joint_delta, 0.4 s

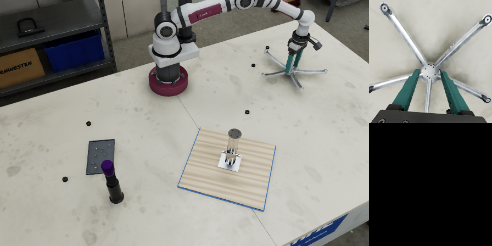R joints -71 65 52 -21 74 -146, 183 517 42, 1 0 -100, 27 -96 0, 50. Camera 1041 -421 1014, -59 28 -75, 43 90 0

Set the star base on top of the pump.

R500496497497510497490
